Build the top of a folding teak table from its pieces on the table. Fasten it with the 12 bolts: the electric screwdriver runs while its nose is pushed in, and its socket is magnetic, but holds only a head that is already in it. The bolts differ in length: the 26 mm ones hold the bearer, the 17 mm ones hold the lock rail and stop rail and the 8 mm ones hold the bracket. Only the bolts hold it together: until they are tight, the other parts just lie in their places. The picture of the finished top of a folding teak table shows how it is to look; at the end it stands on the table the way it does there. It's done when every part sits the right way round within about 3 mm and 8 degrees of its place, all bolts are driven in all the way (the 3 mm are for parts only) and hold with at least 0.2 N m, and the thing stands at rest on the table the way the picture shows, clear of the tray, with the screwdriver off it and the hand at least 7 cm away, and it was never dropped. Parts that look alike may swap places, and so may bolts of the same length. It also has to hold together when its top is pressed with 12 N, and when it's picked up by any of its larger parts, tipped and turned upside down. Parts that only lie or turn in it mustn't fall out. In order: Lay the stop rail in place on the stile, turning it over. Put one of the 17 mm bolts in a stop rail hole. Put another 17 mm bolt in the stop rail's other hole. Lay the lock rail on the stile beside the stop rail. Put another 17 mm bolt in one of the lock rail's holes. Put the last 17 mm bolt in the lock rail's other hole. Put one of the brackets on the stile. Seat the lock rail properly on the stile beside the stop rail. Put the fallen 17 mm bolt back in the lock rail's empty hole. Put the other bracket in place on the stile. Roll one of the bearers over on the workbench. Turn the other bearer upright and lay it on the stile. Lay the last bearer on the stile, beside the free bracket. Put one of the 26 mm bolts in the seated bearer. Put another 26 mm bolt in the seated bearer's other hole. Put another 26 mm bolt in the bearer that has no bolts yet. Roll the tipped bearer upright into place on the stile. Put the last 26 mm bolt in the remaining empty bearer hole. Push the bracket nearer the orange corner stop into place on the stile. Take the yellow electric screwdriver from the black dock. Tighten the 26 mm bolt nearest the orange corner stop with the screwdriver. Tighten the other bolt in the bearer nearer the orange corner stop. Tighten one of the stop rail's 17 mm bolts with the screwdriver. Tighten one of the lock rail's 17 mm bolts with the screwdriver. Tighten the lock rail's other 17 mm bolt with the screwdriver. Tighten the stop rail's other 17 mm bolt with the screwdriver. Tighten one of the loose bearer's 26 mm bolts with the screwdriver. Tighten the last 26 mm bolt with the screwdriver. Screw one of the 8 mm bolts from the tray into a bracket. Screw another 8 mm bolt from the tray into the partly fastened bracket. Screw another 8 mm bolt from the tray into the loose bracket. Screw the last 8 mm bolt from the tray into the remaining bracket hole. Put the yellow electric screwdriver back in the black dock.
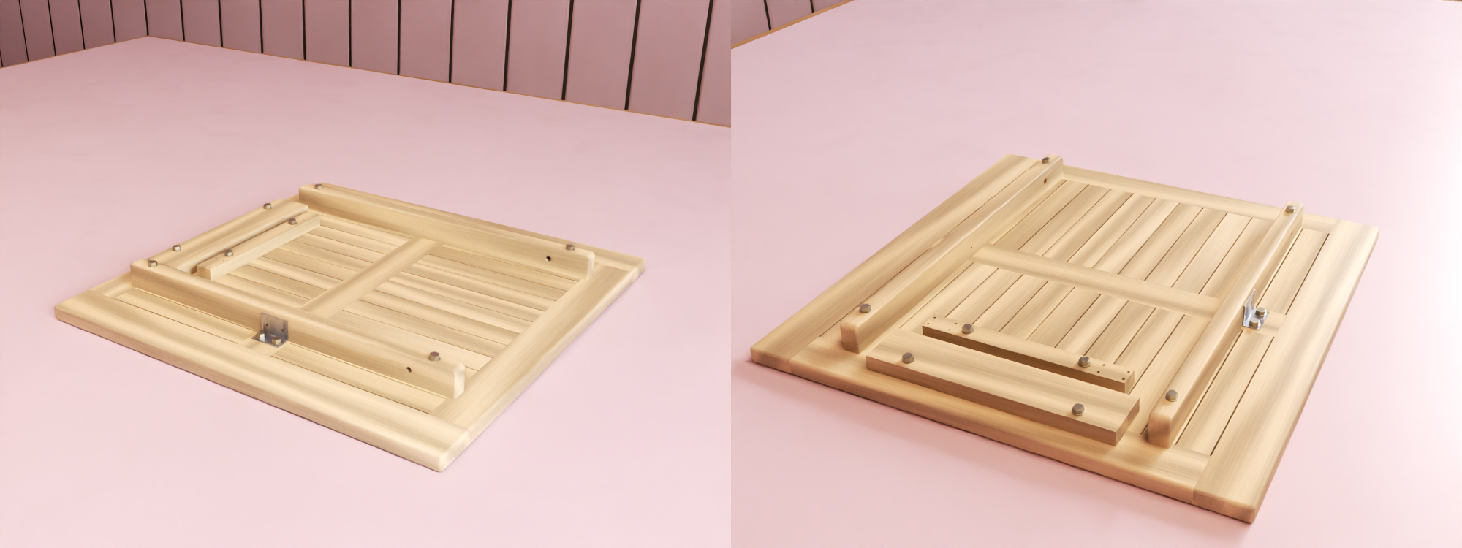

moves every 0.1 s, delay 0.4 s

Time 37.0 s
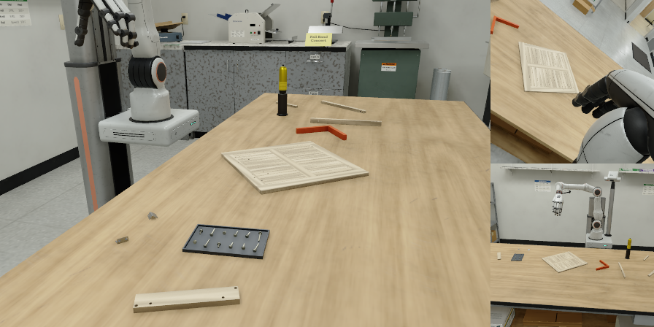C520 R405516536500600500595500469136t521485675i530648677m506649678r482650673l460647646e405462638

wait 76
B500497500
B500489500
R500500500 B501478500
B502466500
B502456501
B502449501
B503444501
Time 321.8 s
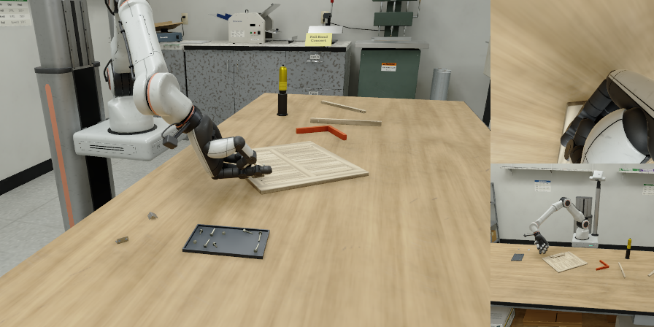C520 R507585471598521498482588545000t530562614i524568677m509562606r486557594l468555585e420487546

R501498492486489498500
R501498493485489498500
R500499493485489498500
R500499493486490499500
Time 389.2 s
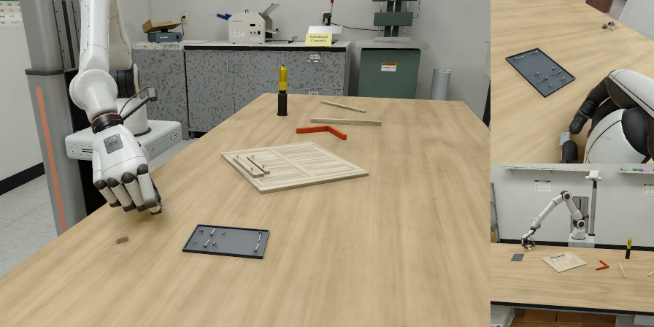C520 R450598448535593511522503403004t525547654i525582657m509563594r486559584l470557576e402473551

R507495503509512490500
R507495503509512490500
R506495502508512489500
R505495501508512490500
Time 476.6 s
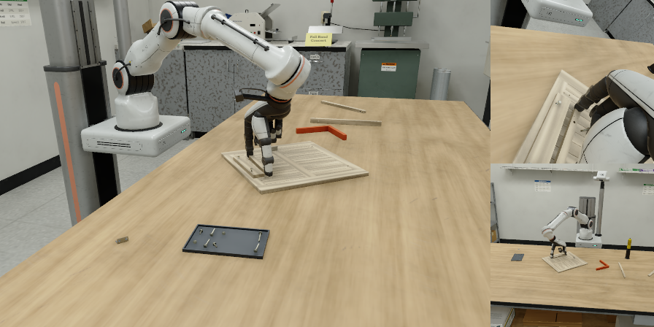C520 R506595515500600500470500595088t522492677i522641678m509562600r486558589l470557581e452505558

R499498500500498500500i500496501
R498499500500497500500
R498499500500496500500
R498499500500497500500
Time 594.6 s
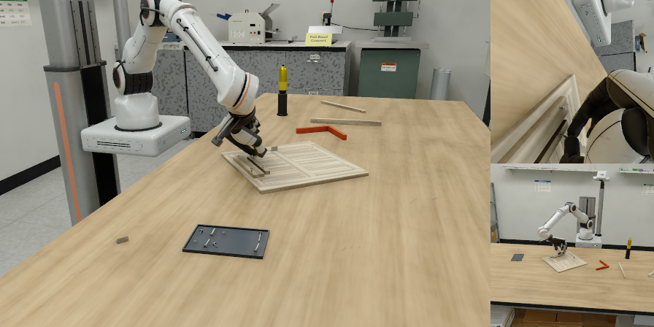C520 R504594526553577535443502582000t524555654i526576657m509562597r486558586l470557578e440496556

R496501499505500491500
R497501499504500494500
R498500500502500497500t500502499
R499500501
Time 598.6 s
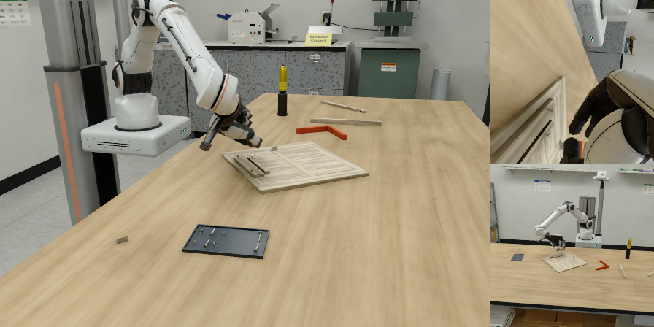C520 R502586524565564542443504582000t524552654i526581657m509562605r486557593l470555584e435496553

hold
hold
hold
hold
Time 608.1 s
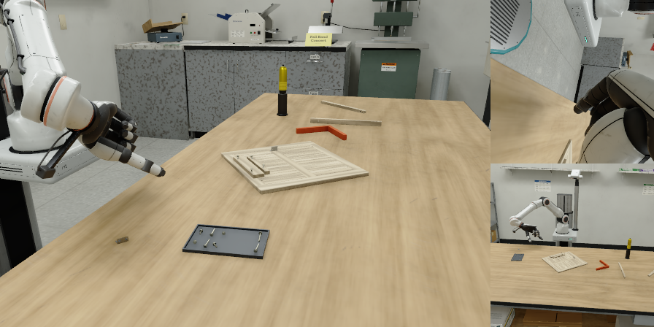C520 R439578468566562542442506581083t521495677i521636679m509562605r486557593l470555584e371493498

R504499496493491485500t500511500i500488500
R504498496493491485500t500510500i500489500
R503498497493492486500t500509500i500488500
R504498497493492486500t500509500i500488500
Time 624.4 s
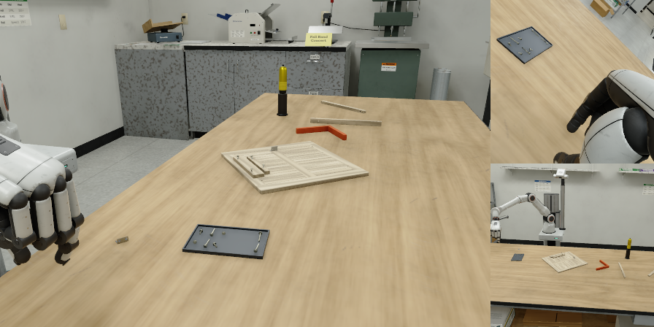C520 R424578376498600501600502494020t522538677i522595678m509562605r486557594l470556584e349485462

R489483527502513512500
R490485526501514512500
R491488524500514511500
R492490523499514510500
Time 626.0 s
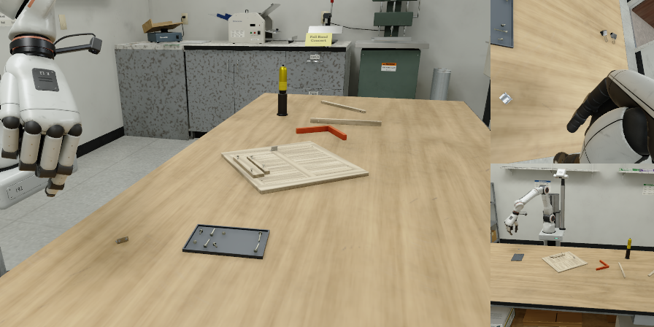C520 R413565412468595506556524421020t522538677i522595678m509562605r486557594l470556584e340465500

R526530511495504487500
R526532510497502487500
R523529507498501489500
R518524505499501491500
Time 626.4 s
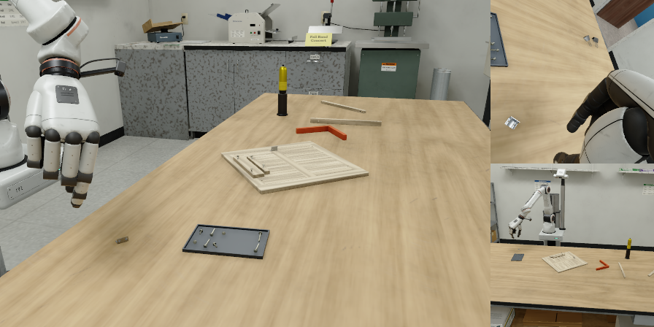C520 R422574417483598496547504412020t522538677i522595678m509562605r486557594l470556584e339464504

R513517503500501493500
R508509501500500496500
R503503500
R500500500
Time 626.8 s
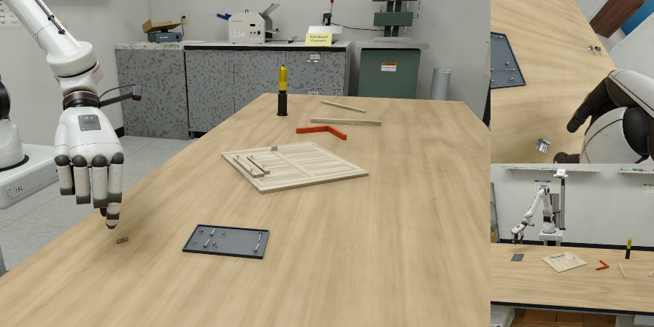C520 R434587421499600492544493410020t522538677i522595678m509562605r486557594l470556584e345466502

hold
hold
hold
hold
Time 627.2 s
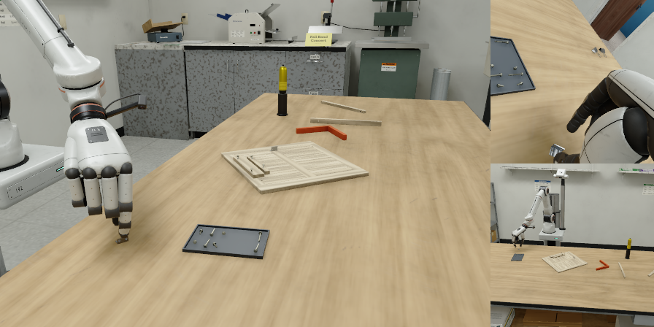C520 R437591421503600492543491410020t522538677i522595678m509562605r486557594l470556584e348467500

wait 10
R495493507502498501500
R488486516504495502500
R486491519505494502500
R488505517505494502500
R492513511504496502500
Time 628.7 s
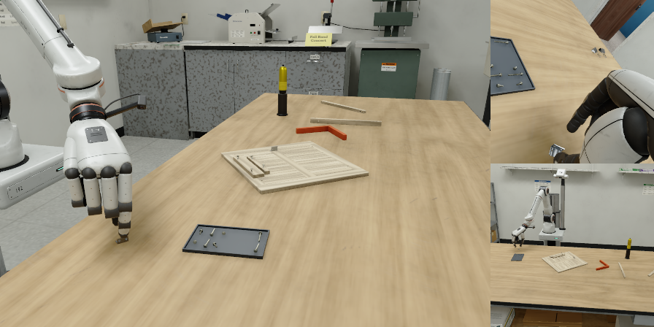C520 R437591421504600492543491410020t522538677i522595678m509562605r486557594l470556584e348467500

R496513505
R499509501
hold
hold
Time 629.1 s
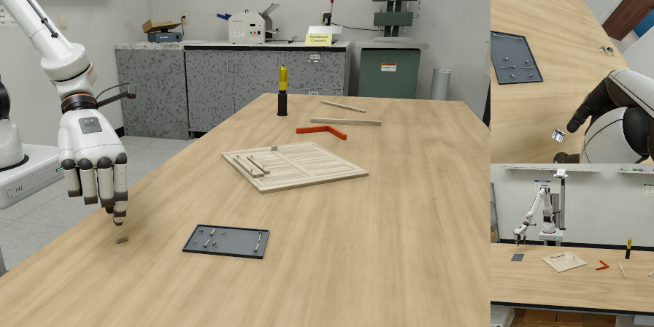C520 R433588428502600497549497413020t522538677i522595678m509562605r486557594l470556584e342465504

hold
hold
hold
R499500501
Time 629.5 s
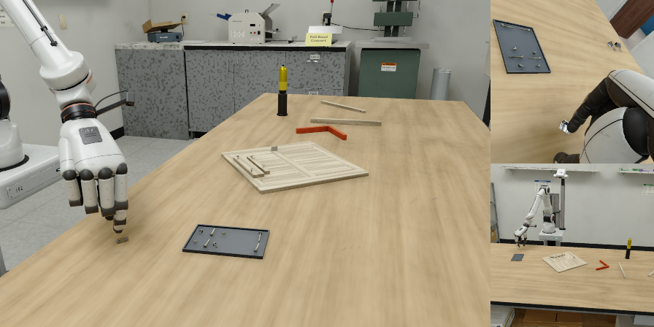C520 R431593430500600500551500414020t522538677i522595678m509562605r486557594l470556584e344465503

R500502500
R500504499
R501504498
R502503497
R503502496
R503501496
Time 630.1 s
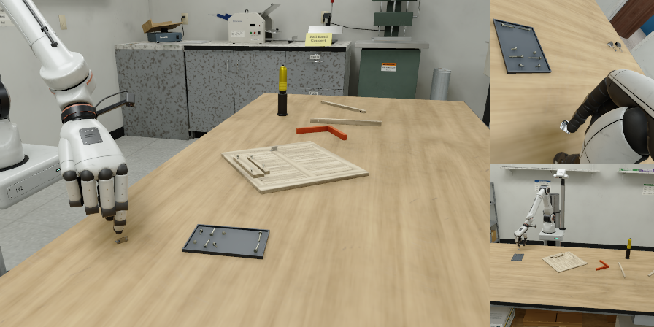C520 R432594430500600500552500414020t522538677i522595678m509562605r486557594l470556584e344465503

R503500496
R502500496
R502500496
R503501496
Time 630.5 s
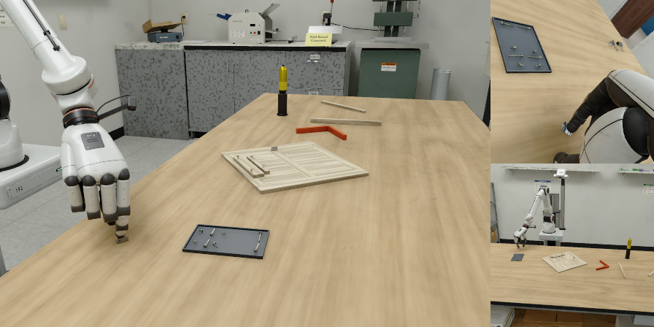C520 R433596428500600500552500414020t522538677i522595678m509562605r486557594l470556584e346466501

R503501496
R502502496
R501503497
hold
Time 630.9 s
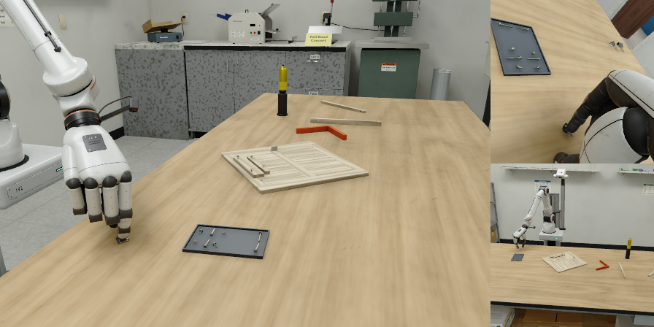C520 R434596426500600500552500414020t522538677i522595678m509562605r486557594l470556584e347467500

R499499501
R499499501i499502501
hold
hold
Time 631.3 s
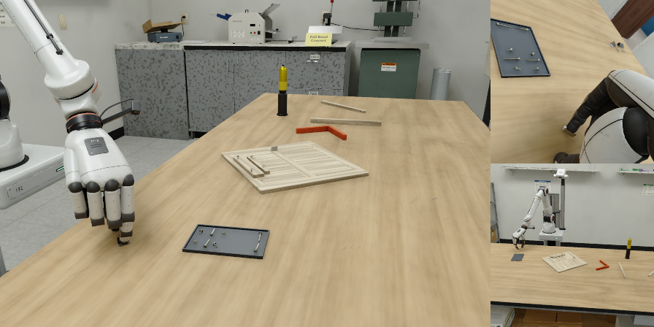C520 R435597425500600500552500414019t522538677i522594678m509562605r486557594l470556584e349467498

hold
hold
hold
R500498499
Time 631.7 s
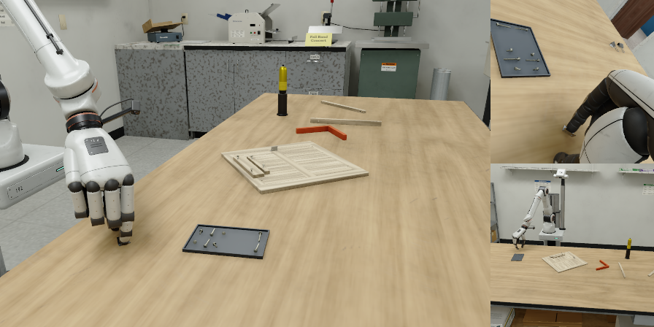C520 R435597425500600500552500414020t522538677i521596679m509562605r486557594l470556584e349467498

R502496497
R501494495499500499500
R500491493498500498500
R498490491496500497500
R496491491494500497500
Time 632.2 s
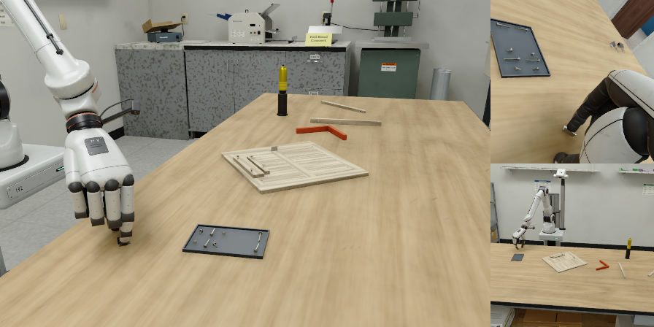C520 R435597425500600500552500414020t522538677i521596679m509562605r486557594l470556584e349467498

R496495495495499498500
R499497498
hold
hold
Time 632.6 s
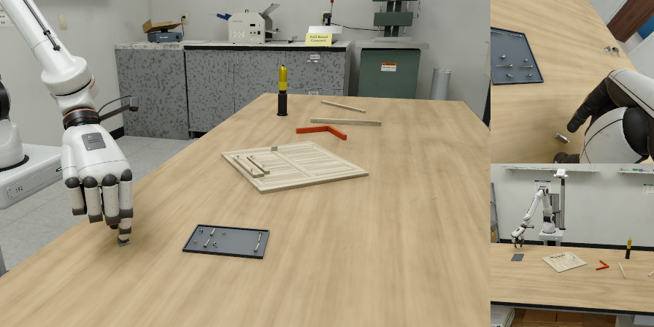C520 R436594422502600498551497414020t522538677i521596679m509562605r486557594l470556584e348467499

hold
hold
hold
hold
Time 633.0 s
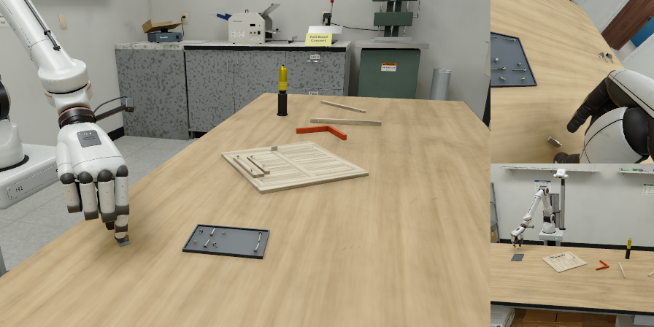C520 R435592420504600492552491415020t522538677i521596679m509562605r486557594l470556584e347467499

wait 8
Rt500502500i500496500
R500499501500501499500t500508500i501490500
Rt500511500i501492500
R501499501500501500500t500505500i501492499
R501500501t500504500
R501500501500501500500t500501499i500495499r500500499
R501499501500501500500t500505498i500493498m500500497r500501497l500500498
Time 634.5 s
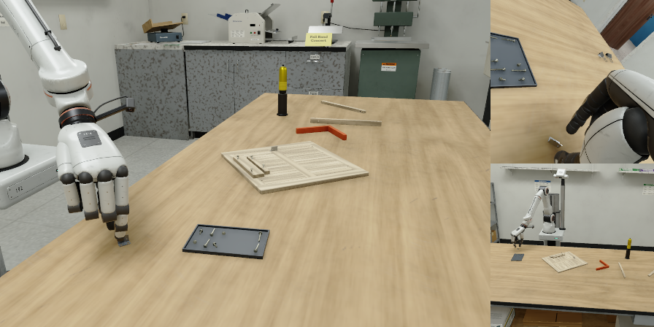C520 R435592420505600492551491415013t522542677i522590679m509562605r486557594l470556584e347467499

R502499501500501500500t500509497i501490497m500499495r500500496l501500496
R502499501500502500500r500500496
R501499501m500500495r500500496l501501496
R501499501500501500500i500499500m500500495r500500496l501501496
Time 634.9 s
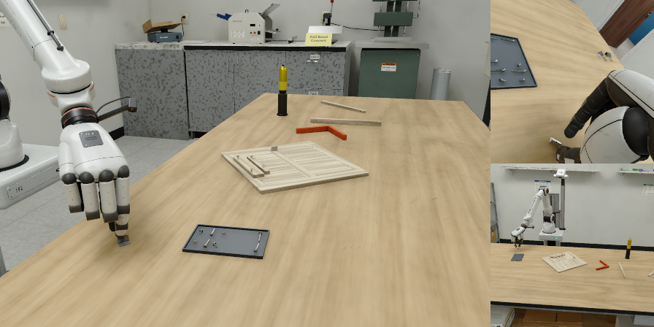C520 R436592420505600492550491414004t522548676i523583678m509562605r486557594l470556584e347467499

R501499501r500501496
R501499502500501500500t500502500i500499500m500500496r500501496l500500497
Rt500495503i499509503m500500503r500500503l500499502
Rl500499503
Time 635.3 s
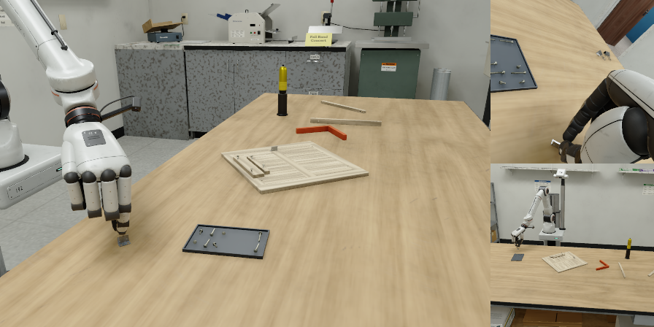C520 R437592420504600492548491413000t522555674i524575675m509562599r486557588l471556580e348467499

R499500500t500494502i499508502
Rm499500503r500500503l500499502
Rt500499500m499500503r500500503l500499503
Rm500500503
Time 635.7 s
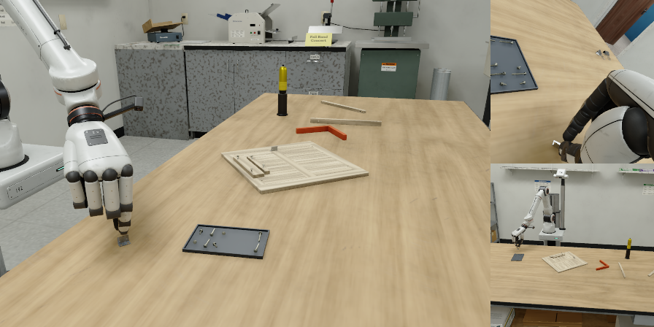C520 R438592421504600492547491412000t521553676i523579677m509562597r486557587l471556578e348467499

Rm500500503r499500503l500500502
Rm500500503l500500502
Rl500501502
Rr500500501
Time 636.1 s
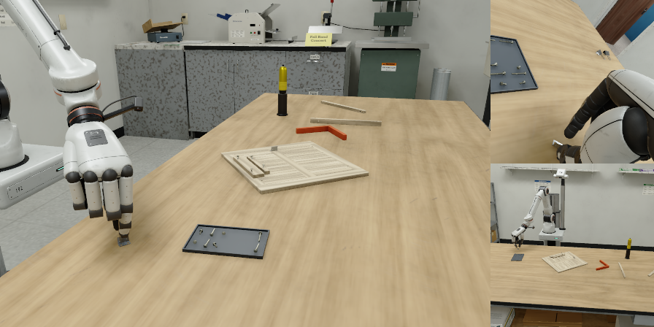C520 R437592421504600492547491412002t521549677i523584678m509562601r486557591l470555581e348467499

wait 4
R500500500
R500504500
R499508500
R499509501
R499506501
hold
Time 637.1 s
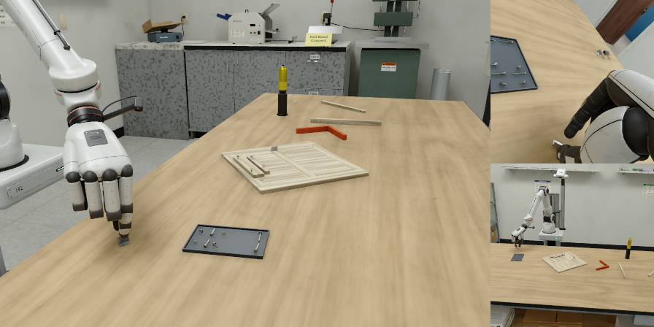C520 R438592421504600492547491412002t521549677i523584678m509561605r486557594l470556585e349467499

hold
hold
R500499500
hold
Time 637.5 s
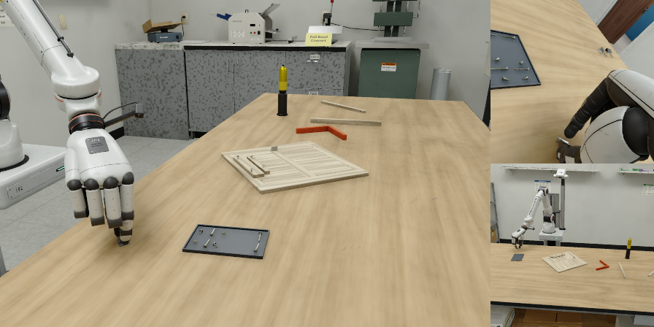C520 R437596421504600492547491412002t521549677i523584678m509561605r486557594l470556585e350468498

hold
R499500500
R499501500
R499502500
R500502500
R499499500
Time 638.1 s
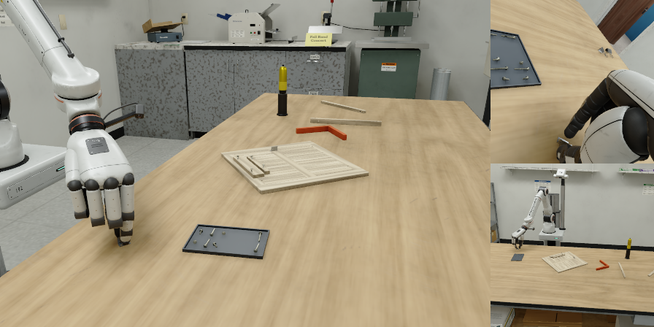C520 R438596421504600492547491412002t521549677i523584678m509561605r486557594l470556585e350468498

hold
hold
hold
hold
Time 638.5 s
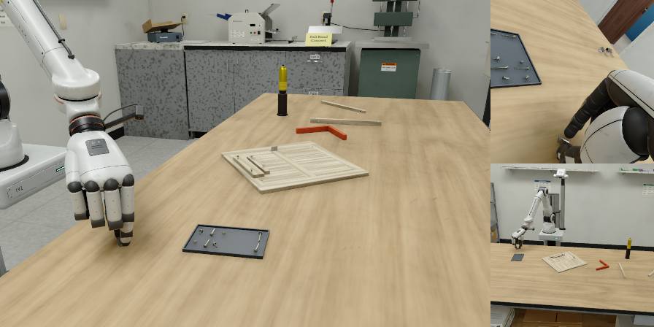C520 R438597421504600492547491412002t521549677i523584678m509561605r486557594l470556585e351468498

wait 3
R500499501
Rt500506500i500496500
hold
R500499500i500496500
Rt500505500i500495500
Rt500505500
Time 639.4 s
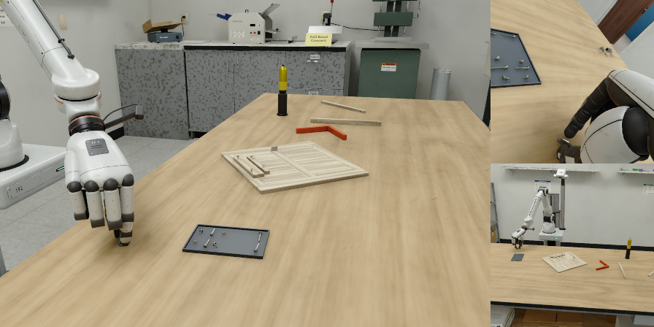C520 R438597421504600492547491412002t521549677i523584678m509561605r486557594l470556585e351468498

Ri501495500
Rt500502499i500498499
Rt500505498i501494498m500500498r500500497l500500498
Rt501507497i501493497m500500495r500500496l501500496
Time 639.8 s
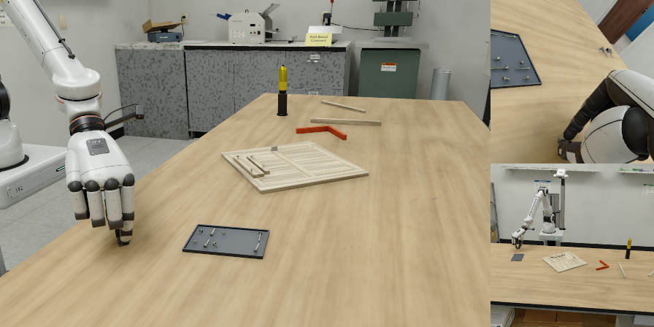C520 R438596421504600492547491412000t521555677i523580678m509561605r486557594l470556585e351468498

Rr500500496
Ri501493498m500500495r500500496l501501496
Rm500500496r500500496l501501496
Rm500500496r500501496
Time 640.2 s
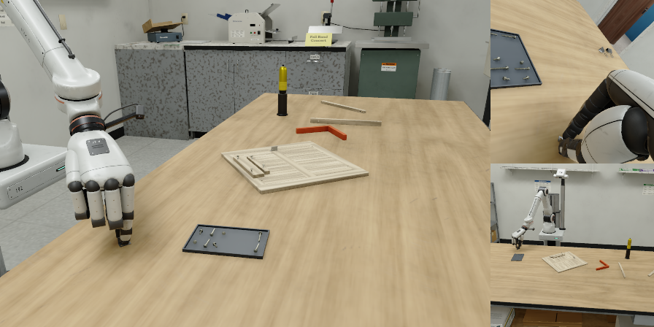C520 R438596421504600492547491412000t521558677i523577678m509562605r486557594l470556584e351468498

Rt500507498m500500496r500501496l500501497
Rm500500496r500501496l500500497
R499497500m500500496r500501496l500500497
R499495500m500500496r500501496l500501497
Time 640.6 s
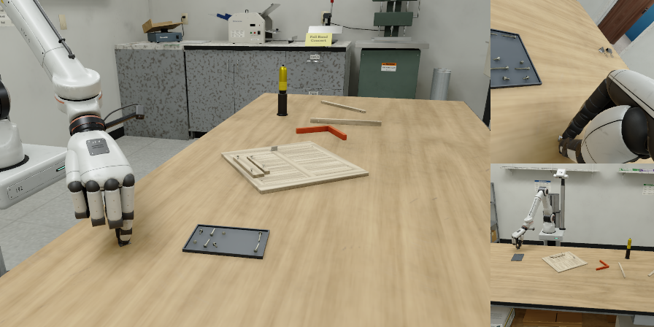C520 R438597421504600492547491412000t522558676i523576678m509562598r486557588l471556579e351468498

R499490500m500501496
R500485500r499502498
R500481500m500502498l500501499
R499482501r499502499
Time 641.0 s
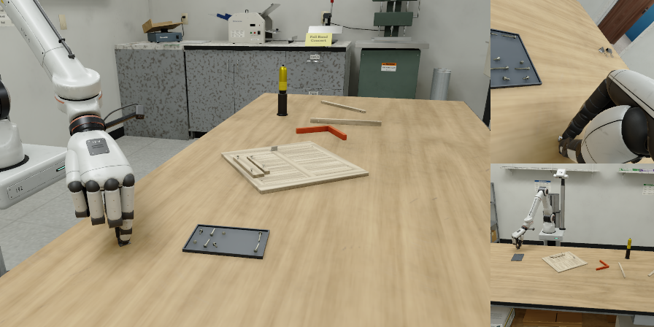C520 R438596421504600492547491412000t521558676i523576678m509562594r486558583l470557575e351468498

R499488501r500502499l500501499
hold
Rr500501499
hold
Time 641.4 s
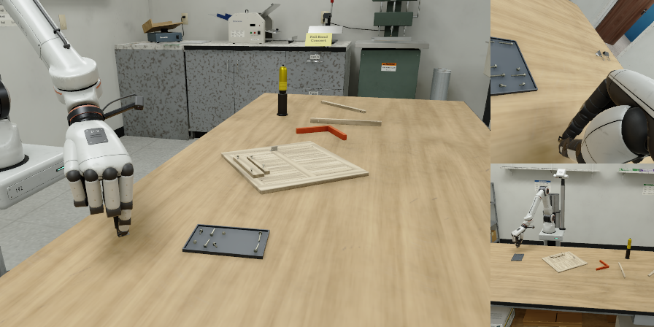C520 R438591421504600492547491412000t521558676i523576678m509563590r486559580l469559573e348467500

hold
hold
hold
hold
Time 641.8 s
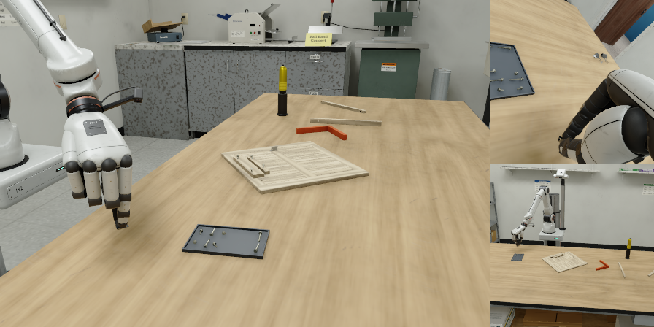C520 R438588421504600492547491412000t521558676i523576678m509564589r486561579l469560572e346466501

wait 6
R499497500
R499485500
R500474500
R500479500
R499493501
hold
hold
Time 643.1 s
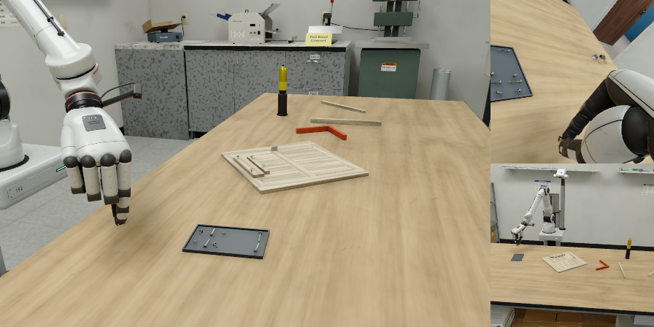C520 R438584421504600492547491412000t521558676i523576678m509564589r486561579l469560572e345466502

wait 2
B503500500
B513499500
B528498500
B541497500
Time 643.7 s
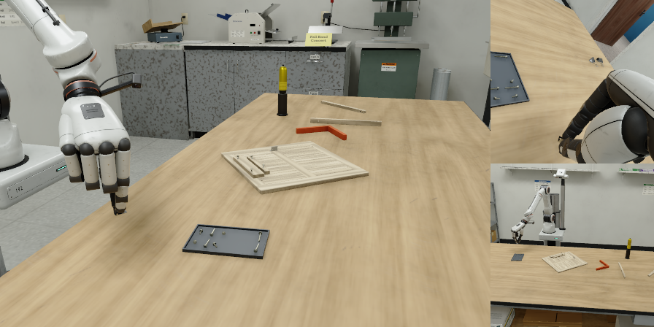C520 R438580421504600492547491412000t521558676i523576678m509564589r486561579l469560572e343465503

B551497500
B556496500
B556496500
B552497500
